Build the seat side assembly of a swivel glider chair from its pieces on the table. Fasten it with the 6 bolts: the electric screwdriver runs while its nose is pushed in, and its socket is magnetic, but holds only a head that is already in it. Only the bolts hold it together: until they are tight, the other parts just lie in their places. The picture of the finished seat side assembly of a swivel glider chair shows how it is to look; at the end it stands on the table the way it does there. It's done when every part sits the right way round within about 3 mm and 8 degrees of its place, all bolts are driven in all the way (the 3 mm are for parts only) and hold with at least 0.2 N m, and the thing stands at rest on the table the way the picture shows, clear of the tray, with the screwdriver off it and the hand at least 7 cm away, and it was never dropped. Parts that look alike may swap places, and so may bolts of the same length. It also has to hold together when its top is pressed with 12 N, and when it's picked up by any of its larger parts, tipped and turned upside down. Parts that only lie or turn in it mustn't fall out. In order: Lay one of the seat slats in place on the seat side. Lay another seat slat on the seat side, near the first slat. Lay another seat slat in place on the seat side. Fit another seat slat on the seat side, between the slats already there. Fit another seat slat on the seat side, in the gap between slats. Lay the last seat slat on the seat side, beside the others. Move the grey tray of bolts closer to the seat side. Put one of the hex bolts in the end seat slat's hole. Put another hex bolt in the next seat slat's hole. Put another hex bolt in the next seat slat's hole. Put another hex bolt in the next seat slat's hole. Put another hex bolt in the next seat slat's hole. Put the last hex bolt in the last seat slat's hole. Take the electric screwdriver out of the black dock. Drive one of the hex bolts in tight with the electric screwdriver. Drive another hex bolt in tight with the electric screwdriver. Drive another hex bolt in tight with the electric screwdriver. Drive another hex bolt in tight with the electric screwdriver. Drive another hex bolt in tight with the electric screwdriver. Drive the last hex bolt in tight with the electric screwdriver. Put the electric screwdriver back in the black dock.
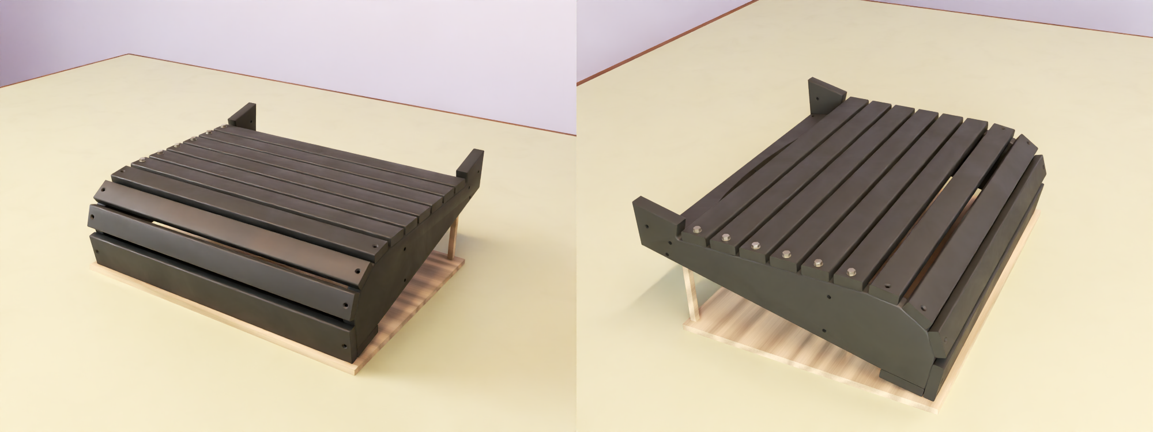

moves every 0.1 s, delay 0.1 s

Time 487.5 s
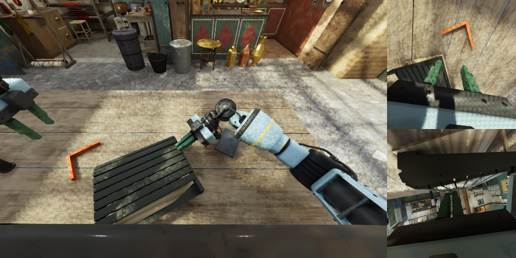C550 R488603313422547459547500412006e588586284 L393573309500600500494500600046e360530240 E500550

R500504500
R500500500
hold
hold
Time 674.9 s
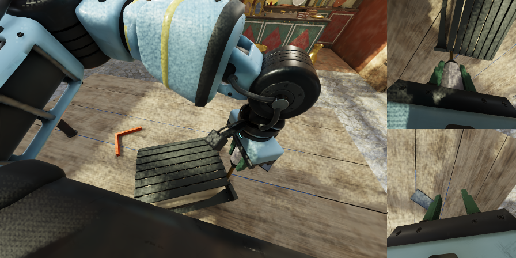C550 R629574279500600499522499403046e643547209 L530577288500600500479500598034e457511309 E515550

L499500506
L499499506e497498500
L499500505
L499499505
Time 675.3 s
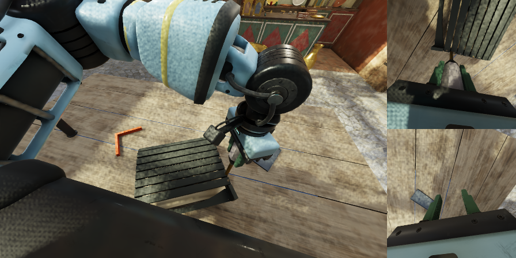C550 R629574279500600499522499403046e643547209 L529578291500600500479500598034e456511310 E515550

L499500506
L499500506
hold
L500500500
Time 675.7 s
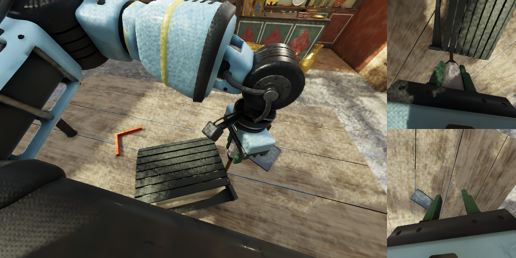C550 R629574279500600499522499403046e643547209 L529578293500600500479500598034e455512310 E515550

L500500500
L500501500
L500501500
L500501499
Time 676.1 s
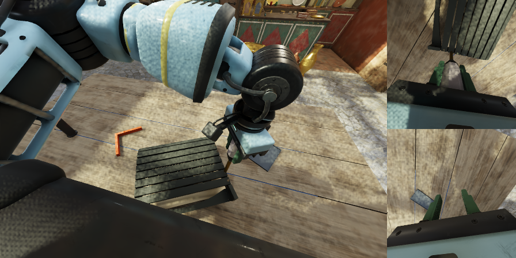C550 R629574279500600499522499403046e643547209 L529579293500600500479500598034e455512310 E515550

L500501499
L500502500
L500503500
L500499500
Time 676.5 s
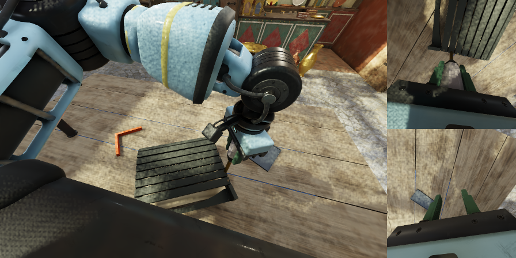C550 R629574279500600499522499403046e643547209 L529579293500600500479500598034e455512311 E515550

hold
hold
hold
hold
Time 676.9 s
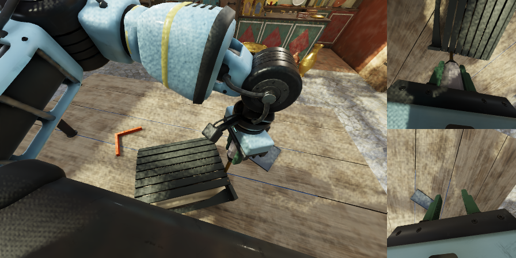C550 R629574279500600499522499403046e643547209 L529579293500600500479500598034e455512310 E515550

hold
hold
L500499500500499500500
L499499499500493500500
L498500499500486500500
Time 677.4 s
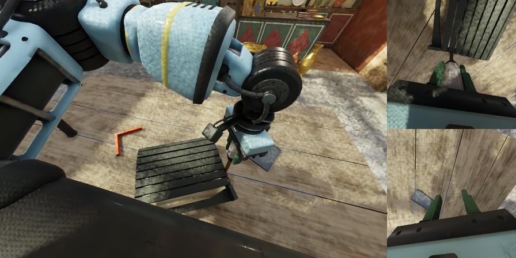C550 R629574279500600499522499403046e643547209 L529579293500600500477500597034e455512310 E515550

L498500499500482500500
L499500500500482500500
L500500501500482500500
L501499502500481501500
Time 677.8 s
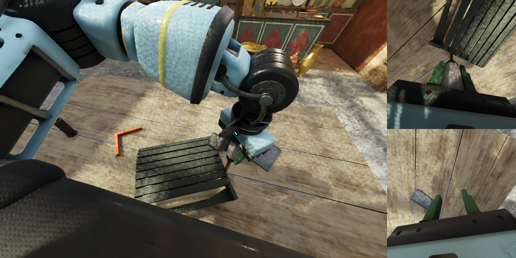C550 R629574279500600499522499403046e643547209 L529579293501600500453500588034e454511310 E515550

L501499502500481501500
L502499502501483500500
L502499500501494500500
L502499499500509500500
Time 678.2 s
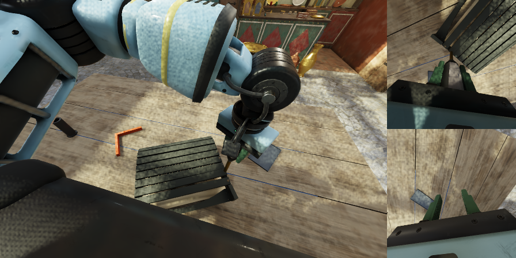C550 R629574279500600499522499403046e643547209 L529579293500600500433500574034e455510309 E515550

L502499499500517499500
L501499499500519499500
L500499498500519499500
L499499498500518499500e498501501
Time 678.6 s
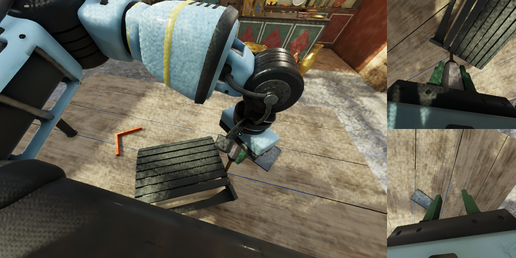C550 R629574279500600499522499403046e643547209 L530579293500600500452500588034e456511310 E515550

L499500499500518499500
L499500500500518499500
L499500500500513500500
L500500500
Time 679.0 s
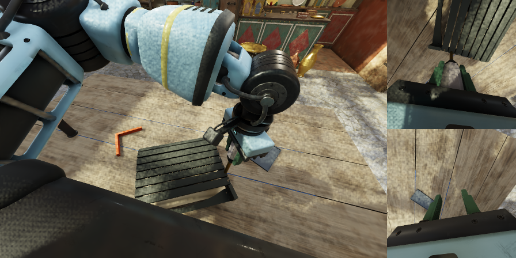C550 R629575279500600499522499403046e643547209 L529580293500600500477500597034e455513311 E515550

hold
hold
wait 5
L500501501
hold
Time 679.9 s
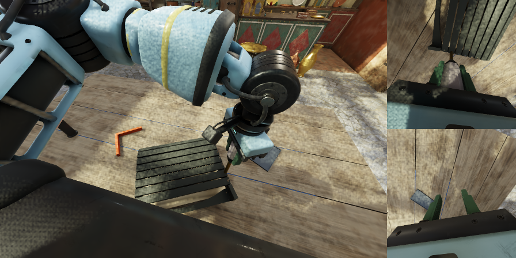C550 R629574279500600499522499403046e643547209 L529580293500600500478500598034e455513311 E515550

L500502500
L500502499
hold
L500502499
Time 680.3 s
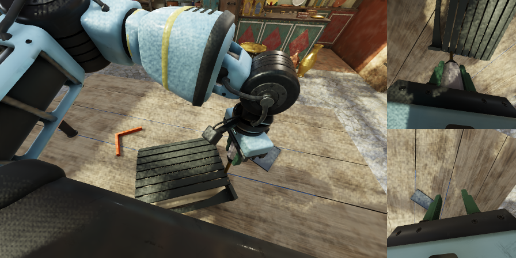C550 R629574279500600499522499403046e643548209 L529580293500600500478500598034e455513311 E515550

L500502500
L500502501
L500502502
L499502502
L500502501
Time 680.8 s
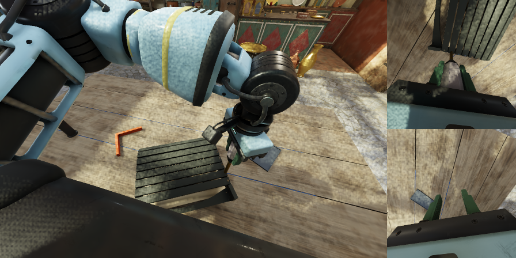C550 R629574279500600499522499403046e643548209 L529580293500600500478500598034e455513311 E515550

L500503500
L500505499
L500506500
L500505500
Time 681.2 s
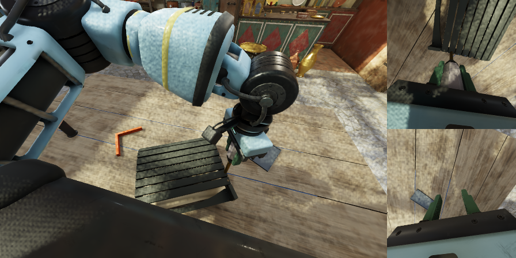C550 R629574279500600499522499403046e643548209 L529581293500600500478500598034e455514311 E515550

hold
hold
hold
hold
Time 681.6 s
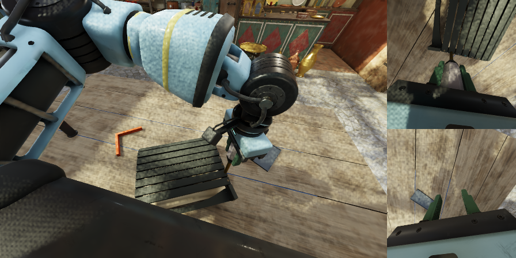C550 R629574279500600499522499403046e643548209 L529581293500600500478500598034e455514311 E515550

L500505501
hold
hold
hold
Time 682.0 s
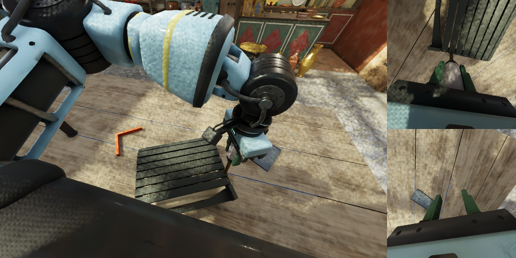C550 R629574279500600499522499403046e643548209 L529581293500600500478500598034e455514311 E515550

hold
L500504500
hold
L500505500
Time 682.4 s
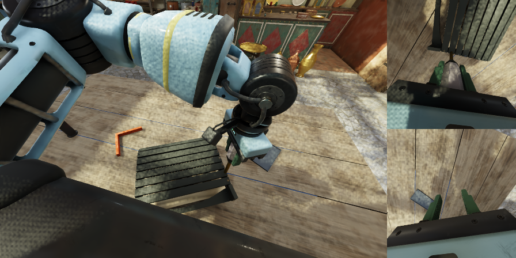C550 R629574279500600499522499403046e643548209 L529581293500600500478500598034e455514311 E515550

hold
hold
hold
hold
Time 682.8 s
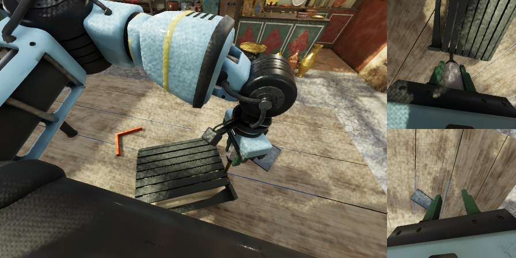C550 R629574279500600499522499403046e643548209 L529581293500600500478500598034e455514311 E515550

hold
hold
hold
L500505501
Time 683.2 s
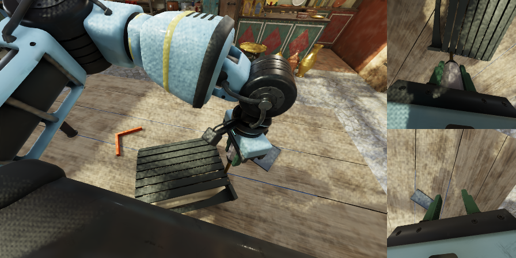C550 R629574279500600499522499403046e643548209 L529581293500600500478500598034e455514311 E515550

hold
hold
hold
L500504500
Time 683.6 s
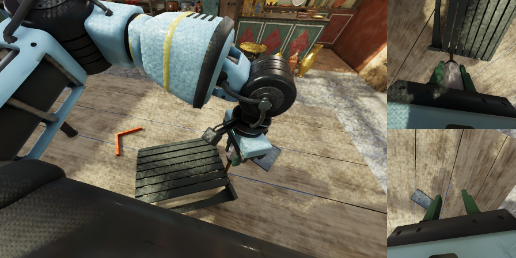C550 R629574279500600499522499403046e643548209 L529582293500600500478500598034e455514311 E515550

hold
hold
hold
L500505500
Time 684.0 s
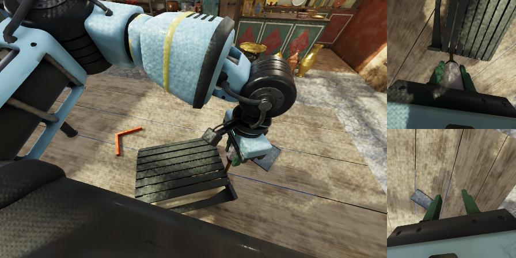C550 R629574279500600499522499403046e643548209 L529582293500600500478500598034e455514311 E515550

hold
hold
hold
hold
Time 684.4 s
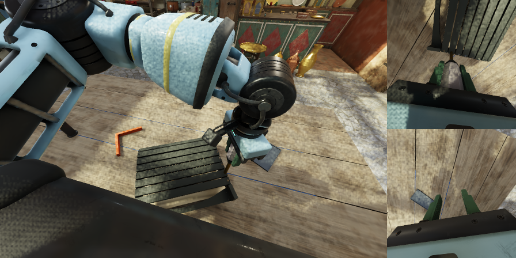C550 R629574279500600499522499403046e643548209 L529582293500600500478500598034e455514311 E515550

hold
hold
L500505501
hold
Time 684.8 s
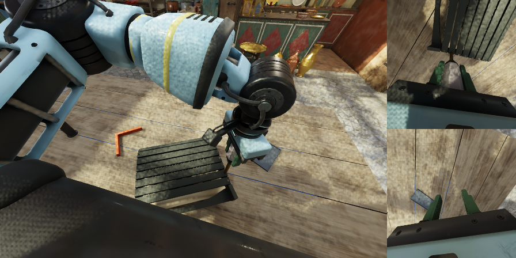C550 R629574279500600499522499403046e643548209 L529582293500600500478500598034e455514311 E515550

hold
L500504500
hold
L500505500
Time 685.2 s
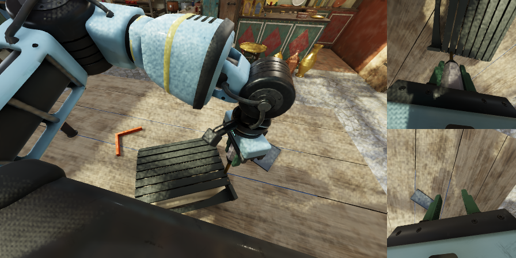C550 R629574279500600499522499403046e643548209 L529582293500600500478500598034e455514311 E515550

hold
hold
hold
hold
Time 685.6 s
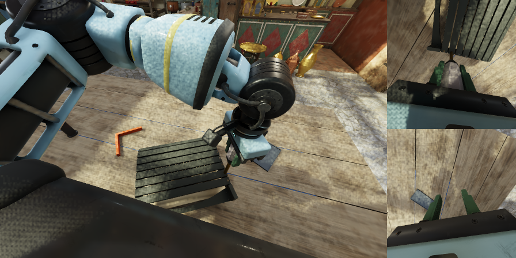C550 R629574279500600499522499403046e643548209 L529582293500600500478500598034e455514311 E515550

hold
hold
L500505500
hold
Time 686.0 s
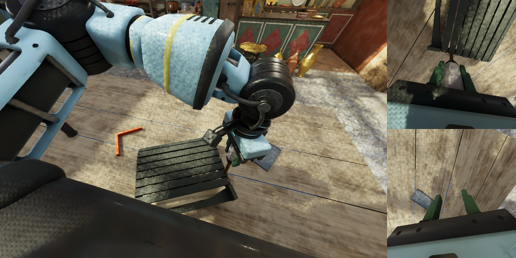C550 R629574279500600499522499403046e643548209 L529582293500600500478500598034e455514311 E515550

hold
hold
hold
hold
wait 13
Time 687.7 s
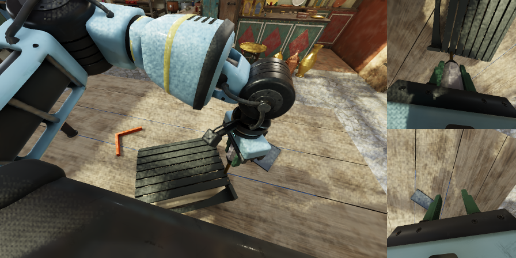C550 R629574279500600499522499403046e643548209 L529582293500600500478500598034e455515311 E515550

hold
hold
hold
hold
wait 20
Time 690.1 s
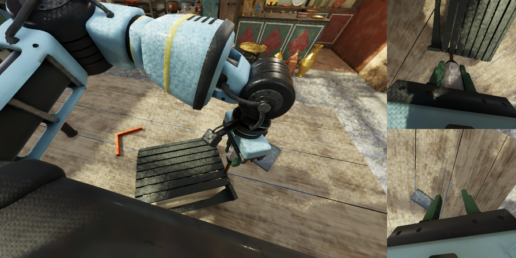C550 R629574279500600499522499403046e643548209 L529582293500600500478500598034e455515311 E515550

hold
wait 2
L500503500
L500501500
L500497500
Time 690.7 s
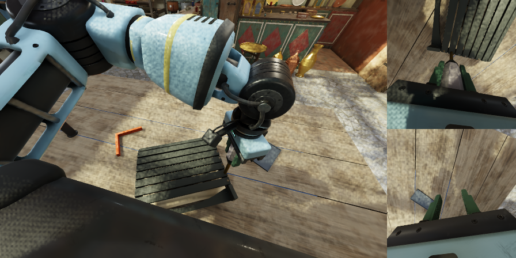C550 R629574279500600499522499403046e643548209 L529582293500600500478500598034e455514311 E515550

L500493500
L499491501
L499488501
L499491502
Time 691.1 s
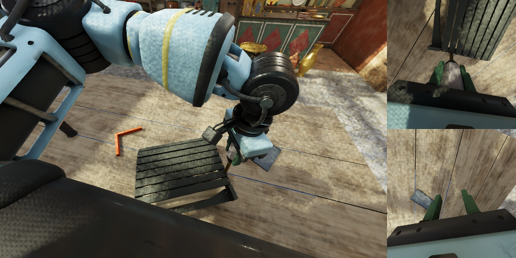C551 R629574279500600499522499403046e643547209 L529580293500600500478500598034e455513311 E515550

L499493503
hold
hold
hold
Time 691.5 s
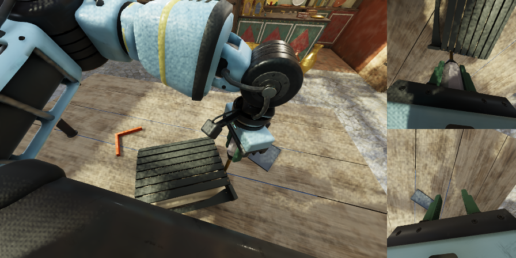C550 R629574279500600499522499403046e643547209 L529577294500600500478500598034e454512311 E515550

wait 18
L500499501
L499500504
L499500506
L499500506
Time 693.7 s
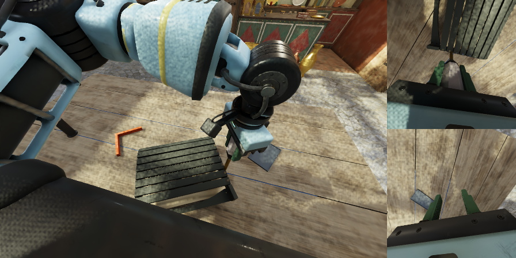C550 R629574279500600499522499403046e643547209 L528578295500600500478500598034e454513311 E515550

L499500505
L500500505
L500499506
L499500506
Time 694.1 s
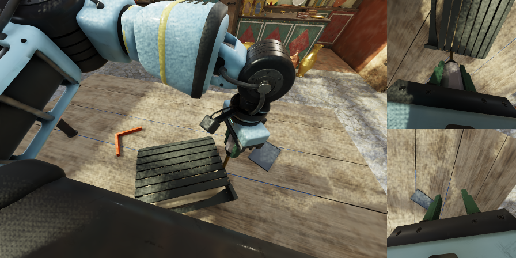C550 R629574279500600499522499403046e643547209 L528578297500600500478500598034e453513311 E515550

L499500505
L500500505
L500500503
hold
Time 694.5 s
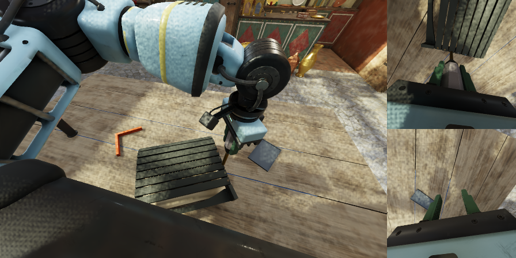C550 R629574279500600499522499403046e643547209 L528578299500600500478500598034e452514312 E515550

L500501500
L500501500
L500501500
L500501500
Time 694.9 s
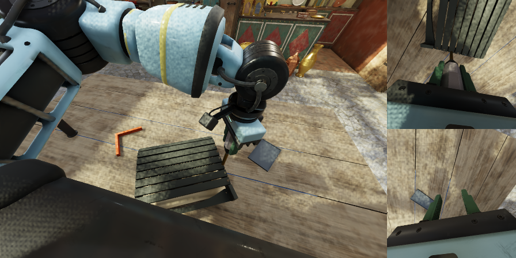C550 R629574279500600499522499403046e643547209 L528579300500600500478500598034e452514312 E515550

L500502500
L500499500
hold
hold
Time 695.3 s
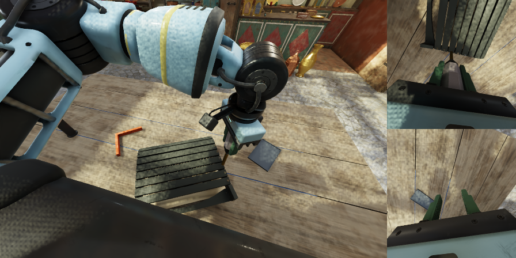C550 R629574279500600499522499403046e643547209 L528579300500600500478500598034e452515312 E515550

hold
hold
hold
hold
hold
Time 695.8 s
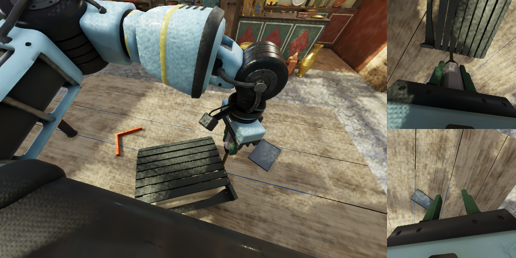C550 R629574279500600499522499403046e643547209 L528579300500600500478500598034e452515312 E515550

L500499499500499500500
L499500499500492500500
L498500499500485500500
L498500500500482500500
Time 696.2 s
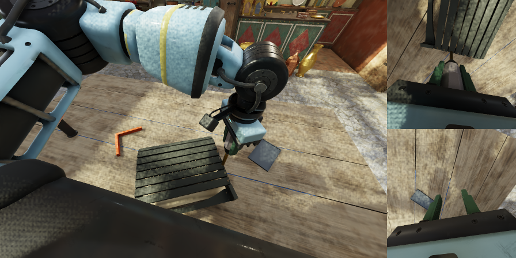C550 R629574279500600499522499403046e643547209 L528579299500600500474500597034e452514312 E515550

L499500501500482500500
L500500501500481500500
L500500501500481501500
L501500501500482501500
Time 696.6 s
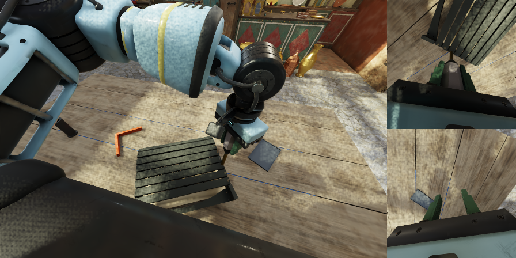C550 R629574279500600499522499403046e643547209 L528579300501600500449500586034e452513311 E515550

L502500501500484500500
L502500501500497500500
L502499500500511500500
L502499499501518499500
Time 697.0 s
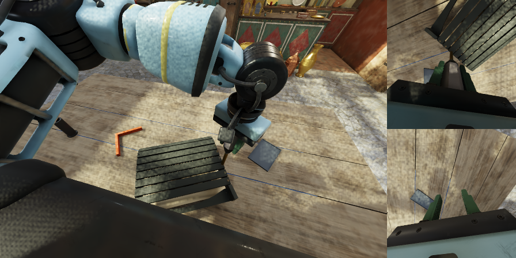C550 R629574279500600499522499403046e643547209 L528580300500600499434500575034e453512311 E515550

L501499498501519499500
L501500498500519499500
L500500499499519499500e498502501
L499500499499519499500
